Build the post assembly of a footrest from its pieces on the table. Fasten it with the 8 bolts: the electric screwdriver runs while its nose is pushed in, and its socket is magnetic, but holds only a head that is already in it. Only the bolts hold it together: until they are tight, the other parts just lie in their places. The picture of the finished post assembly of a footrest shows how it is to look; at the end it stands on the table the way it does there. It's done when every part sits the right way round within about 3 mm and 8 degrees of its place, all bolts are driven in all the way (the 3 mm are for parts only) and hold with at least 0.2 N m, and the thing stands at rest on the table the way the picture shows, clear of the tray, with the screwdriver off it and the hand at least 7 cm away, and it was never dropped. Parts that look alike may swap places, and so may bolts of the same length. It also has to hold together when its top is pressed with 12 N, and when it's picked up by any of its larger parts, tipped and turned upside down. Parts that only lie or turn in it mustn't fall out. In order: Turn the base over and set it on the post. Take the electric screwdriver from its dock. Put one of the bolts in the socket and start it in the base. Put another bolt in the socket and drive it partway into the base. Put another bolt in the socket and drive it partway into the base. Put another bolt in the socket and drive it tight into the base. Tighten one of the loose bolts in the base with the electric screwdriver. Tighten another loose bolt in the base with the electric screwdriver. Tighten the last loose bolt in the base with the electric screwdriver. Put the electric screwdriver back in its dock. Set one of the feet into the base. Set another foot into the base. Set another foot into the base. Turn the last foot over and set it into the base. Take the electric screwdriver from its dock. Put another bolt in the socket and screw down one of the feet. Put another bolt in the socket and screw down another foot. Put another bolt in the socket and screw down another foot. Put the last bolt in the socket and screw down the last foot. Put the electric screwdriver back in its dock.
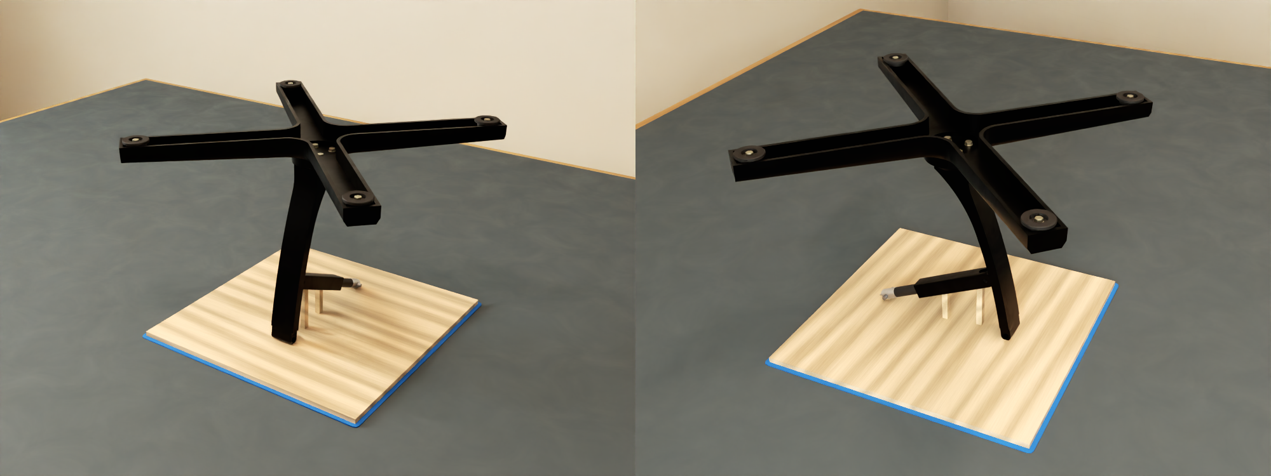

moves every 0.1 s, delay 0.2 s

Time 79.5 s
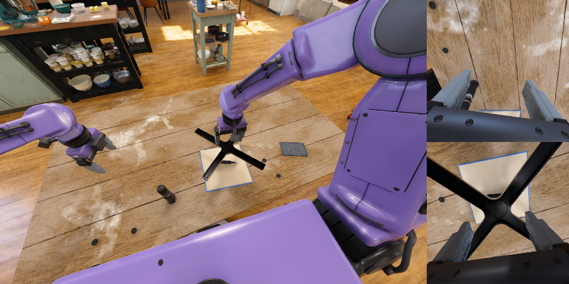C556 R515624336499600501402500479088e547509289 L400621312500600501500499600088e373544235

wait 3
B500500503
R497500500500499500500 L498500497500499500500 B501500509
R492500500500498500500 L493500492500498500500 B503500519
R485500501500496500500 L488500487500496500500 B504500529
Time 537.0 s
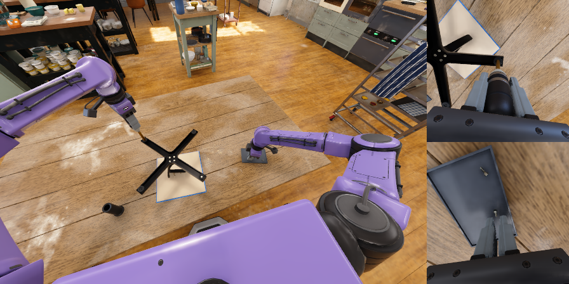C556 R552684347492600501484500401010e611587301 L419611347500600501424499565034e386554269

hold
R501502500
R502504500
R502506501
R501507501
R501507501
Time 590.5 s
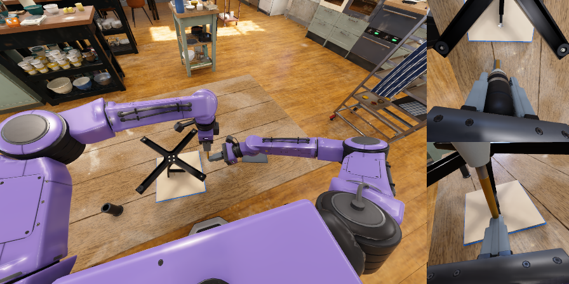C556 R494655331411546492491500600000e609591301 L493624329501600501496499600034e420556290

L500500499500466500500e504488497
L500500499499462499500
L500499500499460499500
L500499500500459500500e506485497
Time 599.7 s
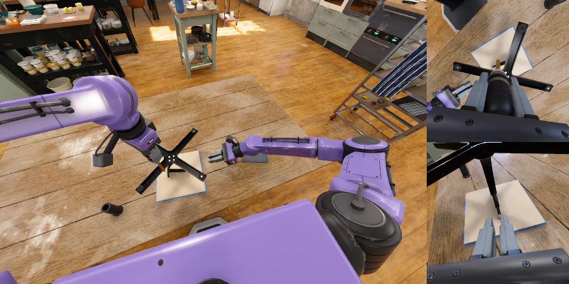C556 R495655331411546492491500600013e609591301 L449598300500600501415499553034e382536249

L455503470499511500500
L467506479499508500500
L480509487500505500500
L491508493500503501500
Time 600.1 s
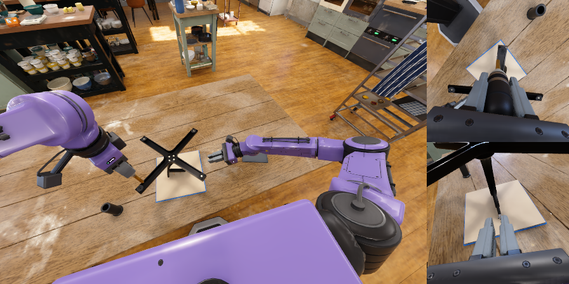C556 R495655331411546492491500600013e609591301 L433598290501600501422500563034e372546233

L497505497
hold
hold
hold
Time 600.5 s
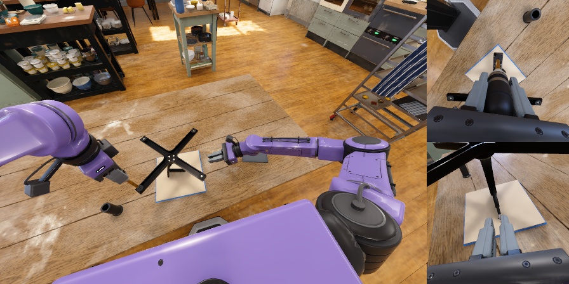C556 R494655331411546492491500600013e609591301 L431600289500600501424499565034e370548230

hold
hold
hold
hold
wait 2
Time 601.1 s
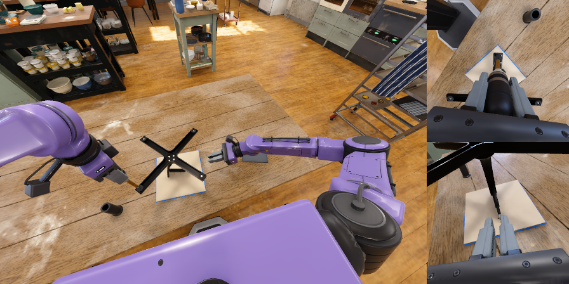C556 R494655331411546492491500600013e609591301 L431600289500600501424499565034e370549230

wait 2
L500502500
L500505500
L500508500
L500509500
L500508500
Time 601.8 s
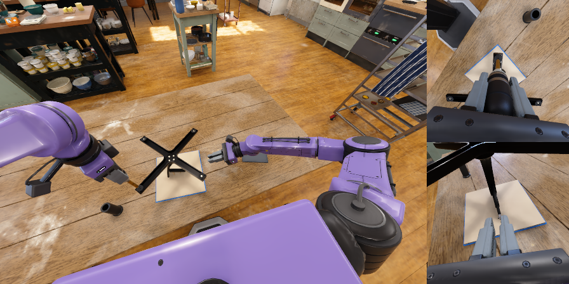C556 R494655331411546492491500600013e609591301 L431602289500600501424499565034e370549230

hold
L500502499
hold
hold
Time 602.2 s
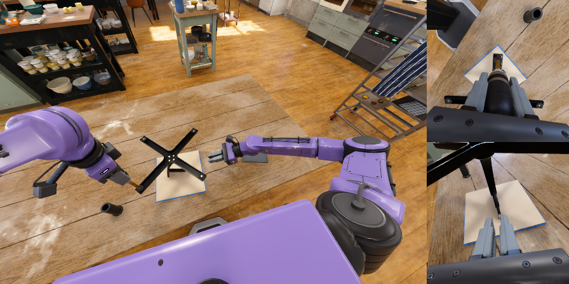C556 R494655331411546492491500600013e609591301 L431604289500600501424499565034e370550231

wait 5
L501500500
L501501500
L501502501
L500503500
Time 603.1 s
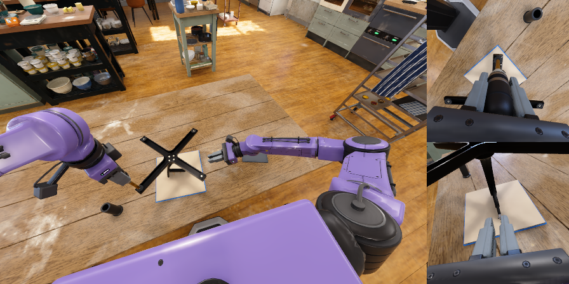C556 R494655331411546492491500600013e609591301 L431604289500600501424499565034e370550231

L500503500
L500503500
L500504500
L500504500
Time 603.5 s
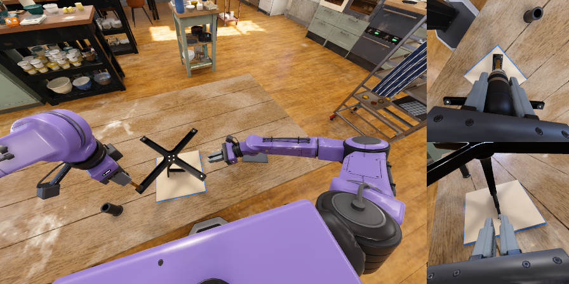C556 R494655331411546492491500600013e609591301 L431606289500600501424499565034e370550231

L500504500
L500504500
L500506500
L500506500
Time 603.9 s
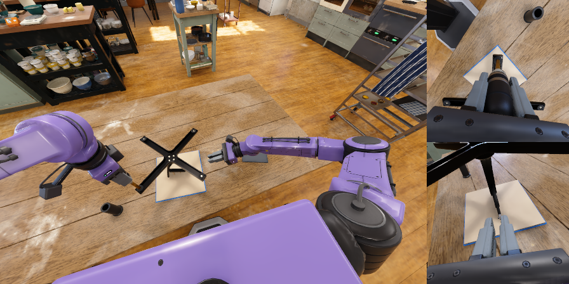C556 R494655331411546492491500600013e609591301 L431607289500600501424499565034e369551231

L500498500
hold
hold
hold
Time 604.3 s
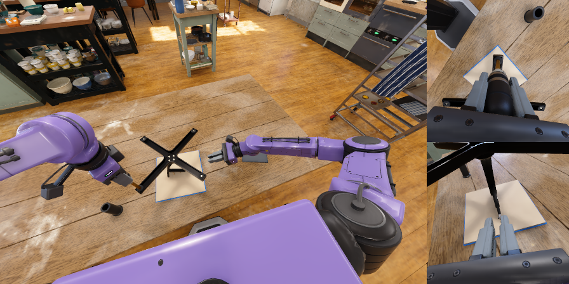C556 R494655331411546492491500600013e609591301 L431607289500600501424499565034e370550231

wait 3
L500500500
L500501500
L500503500
L500504500
L500505500
hold
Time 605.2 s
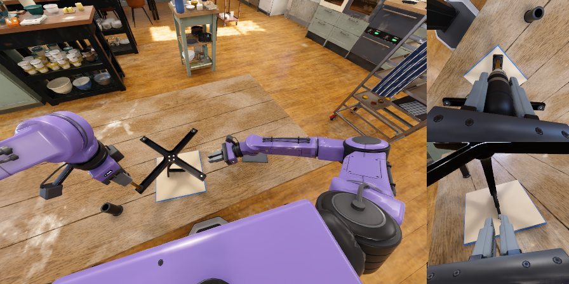C556 R494655331411546492491500600013e609591301 L431607289500600501424499565034e369551231

L500504500
hold
L501503500
hold
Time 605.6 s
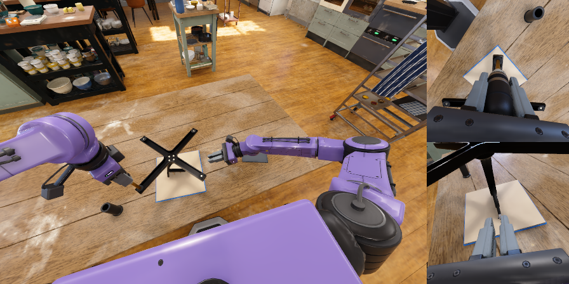C556 R494655331411546492491500600013e609591301 L431607289499600501424499565034e369551231

L500503501
hold
hold
L499503500
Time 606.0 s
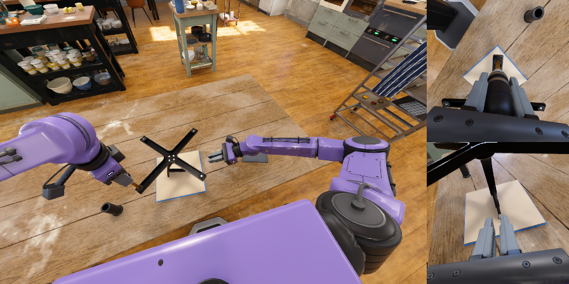C556 R494655331411546492491500600013e609591301 L431608289499600501424499565034e370550232

hold
L499503499
hold
L500502499
